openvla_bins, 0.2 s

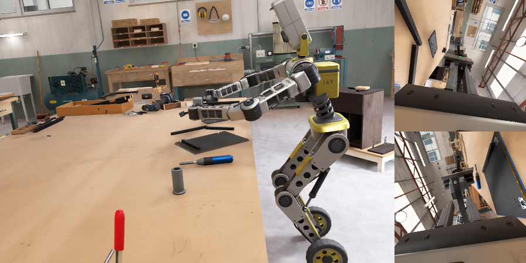R 60 -158 1914, -16 27 -95, 9 96 26, 30. L 23 -146 1884, 17 -27 95, -9 -96 -26, 14. Base. Camera 521, -8 -96 -26

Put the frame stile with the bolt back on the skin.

127 129 125 128 128 128 69 128 128 128 128 128 128 1 128 128 128
